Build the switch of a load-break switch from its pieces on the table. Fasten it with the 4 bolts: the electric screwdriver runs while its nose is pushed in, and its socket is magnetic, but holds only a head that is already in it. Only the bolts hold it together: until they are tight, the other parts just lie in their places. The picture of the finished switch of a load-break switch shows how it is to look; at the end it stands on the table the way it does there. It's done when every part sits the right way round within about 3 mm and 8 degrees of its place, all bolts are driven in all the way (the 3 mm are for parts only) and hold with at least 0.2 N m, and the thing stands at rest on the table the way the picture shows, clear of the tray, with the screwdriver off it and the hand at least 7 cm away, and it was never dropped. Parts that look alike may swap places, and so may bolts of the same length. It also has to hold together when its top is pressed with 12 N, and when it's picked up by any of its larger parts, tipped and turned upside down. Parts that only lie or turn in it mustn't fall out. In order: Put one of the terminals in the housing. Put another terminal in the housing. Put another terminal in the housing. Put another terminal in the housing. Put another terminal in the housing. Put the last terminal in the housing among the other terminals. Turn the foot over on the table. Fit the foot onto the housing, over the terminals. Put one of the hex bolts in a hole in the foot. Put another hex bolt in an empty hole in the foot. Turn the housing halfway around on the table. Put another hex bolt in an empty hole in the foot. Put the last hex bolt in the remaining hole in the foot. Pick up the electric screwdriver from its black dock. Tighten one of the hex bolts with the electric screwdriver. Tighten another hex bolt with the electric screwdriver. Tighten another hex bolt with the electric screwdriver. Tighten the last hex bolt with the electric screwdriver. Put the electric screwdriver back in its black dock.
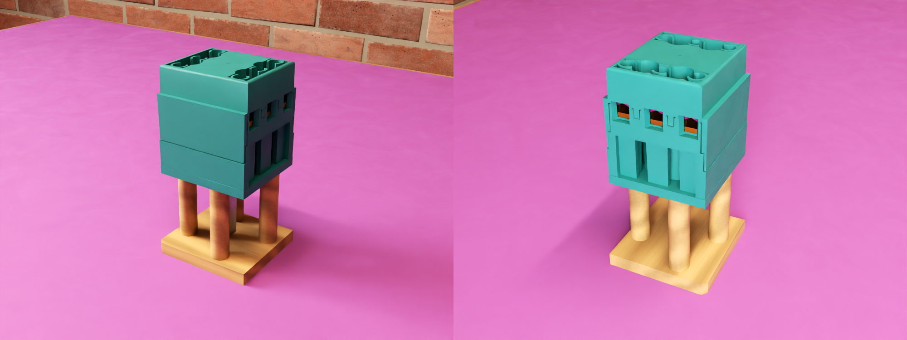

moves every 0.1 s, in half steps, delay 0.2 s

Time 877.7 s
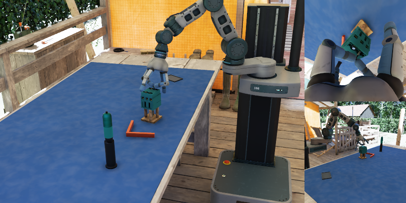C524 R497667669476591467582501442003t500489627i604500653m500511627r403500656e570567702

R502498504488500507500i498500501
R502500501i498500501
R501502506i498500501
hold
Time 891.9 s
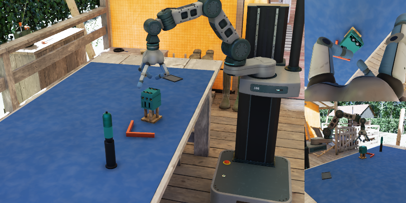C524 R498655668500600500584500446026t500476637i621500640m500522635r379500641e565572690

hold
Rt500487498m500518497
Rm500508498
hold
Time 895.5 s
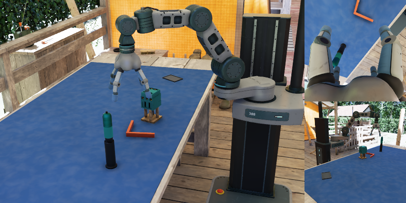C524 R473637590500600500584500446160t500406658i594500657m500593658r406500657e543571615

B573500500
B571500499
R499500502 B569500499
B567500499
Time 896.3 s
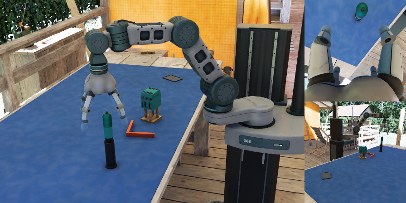C524 R454637533500600500584500445160t500406658i594500657m500593658r406500657e524571557

B547500499
R503498499 B543500500
B537500500
R501500498 B531500500
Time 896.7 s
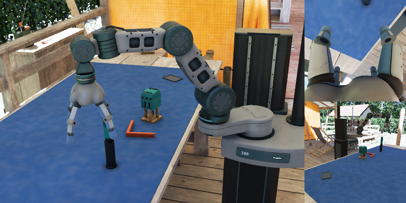C524 R448637512500600500583500445160t500406658i594500657m500593658r406500657e517571535

B525500499
B519500500
B513500500
B507500500
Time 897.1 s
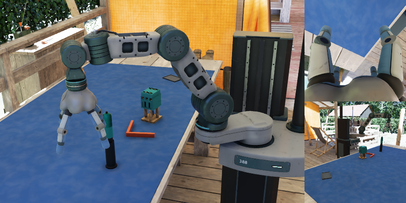C524 R444637500500600500583500445160t500406658i594500657m500593658r406500657e513571522

hold
hold
hold
hold
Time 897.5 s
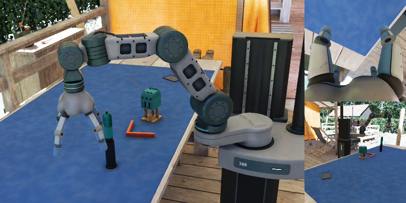C524 R443637497500600500583500445160t500406658i594500657m500593658r406500657e512571518

hold
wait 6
Rt500504500i496500500m500497500r504500500
R502490508500504500500t500512500i488500500m500488500r512500500
R503480521500508500500i488500500r512500500
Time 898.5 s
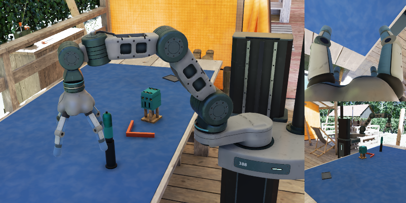C524 R443637497500600500583500445160t500406658i593500657m500593658r407500657e512571519

R508482549500518500500t500510499i489500500m500490499r511500500
R512492576500530500500t500510499i489500500m500490499r511500500
R515500592500538500500t500511500i489500500m500489500r511500500
R516500595500538500500t500511500i489500500m500488500r511500500
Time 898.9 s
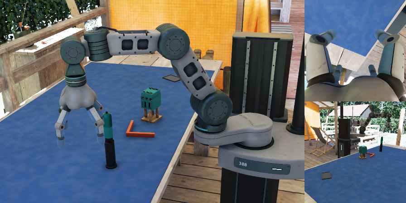C524 R444634504500600500578501438141t500420658i580500658m500580658r420500658e513569521

R514498597500538500500t500512500i489500500m500488500r511500500
R518496602501540498500t500511500i489500500m500489500r511500500
R520498603501540498500t500511500i489500500m500488500r511500500
R522500599500540500500t500512500i489500500m500488500r511500500
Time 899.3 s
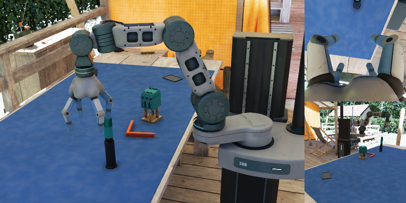C524 R447634524499600500558500418112t500435658i567500658m500567658r433500658e519566530

R522500599500540500500t500512500i489500500m500488500r511500500
R521500598500538500500t500505500i489500500m500489500r511500500
R516500591501536498500t500505500i495500500m500495500r505500500
R512500578501532498500i495500500m500496500r505500500
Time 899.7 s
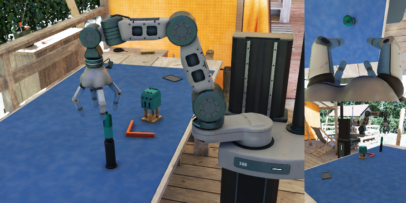C524 R451634545499600500532500405085t500449658i554500658m500553658r446500658e523564538

R509506554501522498500t500507499i493500499m500493499r507500499
R505514532500512500500t500512497i482500496m500482496r518500496
R501514513t500499500i499500500m500500499r501500500
Rm500505501
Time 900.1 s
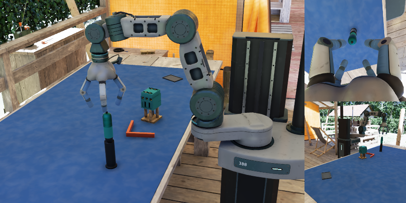C524 R454635559500600500513500401072t500455657i546500657m500546657r454500657e524563543

hold
Rt500498500
R500500500i502500500r498500500
hold
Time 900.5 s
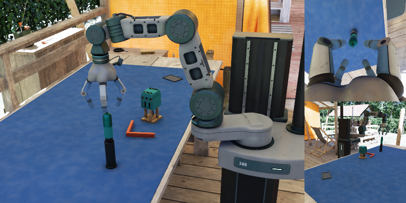C524 R454636560500600500512500401075t500452657i546500658m500547658r454500658e524563544

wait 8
R501506503
R501522513
R501542520
R501560520
R500570514
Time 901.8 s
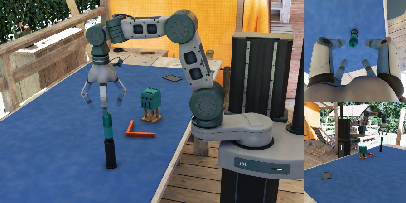C524 R454638561500600500512500401075t500453657i547500658m500547658r453500658e523564545

R502574508
R502572504
R503572499
R501564498
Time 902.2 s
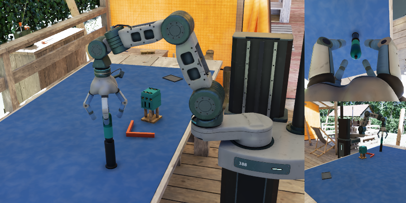C524 R454652565500600500512500401075t500453657i548500658m500547658r452500658e520565547

R501554498
R503540499
R502526501
R501516503
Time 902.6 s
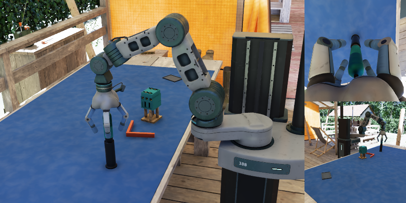C524 R454665564500600500512500401075t500453657i548500658m500547658r452500658e516567547

R499512502
R500510500
hold
hold
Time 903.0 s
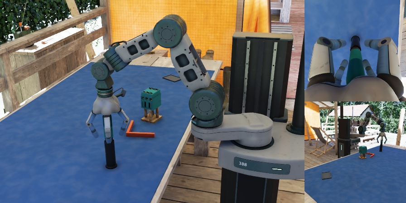C524 R454670565500600500512500401075t500453657i548500658m500547658r452500658e514568548

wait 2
Rt500502500i497500500m500497500r503500500
Rt500504500i495500500m500495500r505500500
Rt500505500i495500500m500495500r505500500
Rt500504500i495500500m500495500r505500500
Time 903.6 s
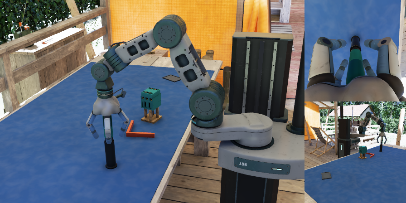C524 R454670565500600500512500401073t500454657i546500658m500546658r454500658e514568548

Rt500504500i495500500m500495500r505500500
Rt500504500i495500500m500495500r505500500
Rt500504500i495500500m500495500r505500500
Rt500504500i495500500m500495500r505500500
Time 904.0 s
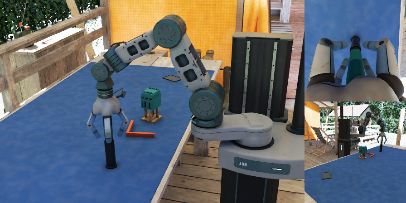C524 R454670565500600500512500401062t500459657i540500658m500540658r460500658e514568548

Rt500504500i495500500m500495500r505500500
Rt500504500i495500500m500495500r505500500
Rt500504500i495500500m500495500r505500500
Rt500504500i495500500m500495500r505500500
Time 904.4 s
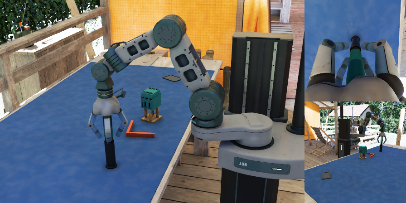C524 R454670565500600500512500401051t500464657i535500657m500534658r465500657e514568548

Rt500504500i495500500m500495500r505500500
Rt500504500i495500500m500495500r505500500
Rt500504500i495500500m500495500r505500500
Rt500504500i495500500m500499500r505500500
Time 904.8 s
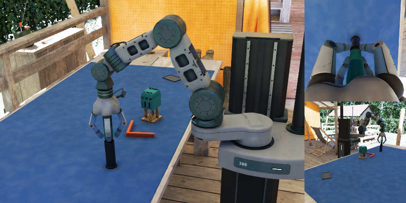C524 R454670565500600500512500401040t500469657i529500657m500529658r471500657e514568548

Rt500504500i495500500r505500500
Rt500504501i499500500r500500499
Rt500504500m500500499r500500499
Rt500505500i500500499
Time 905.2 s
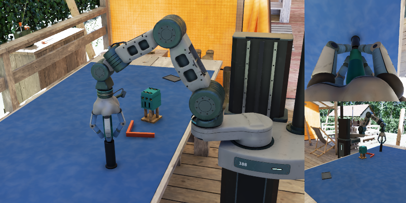C524 R454670565500600500512500401035t500474657i525500658m500528658r474500658e514568548

Rt500506500
Rt500507497i486500495m500486495r513500495
Rt500517490i470500484m500470485r529500485
Rt500526483i459500473m500457473r541500473
Rt500526483i460500472m500457472r541500472
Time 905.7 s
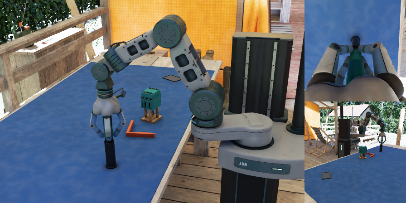C524 R454670565500600500512500401030t500478658i523500657m500528657r475500657e514568548

hold
R498498499
R500482500m500458471
R500460500
R500436500
R500420500r540501472
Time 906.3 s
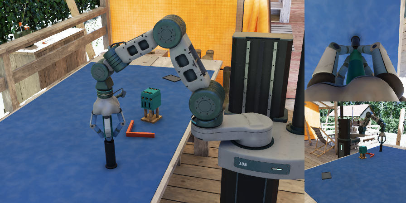C524 R454669565500600500512500401028t500480656i522500657m500527657r476500657e514568548

R500414500r540501472
R502416501i460501472r540501472
R502418501i460501472r540501472
R500418500i460501472r540501472
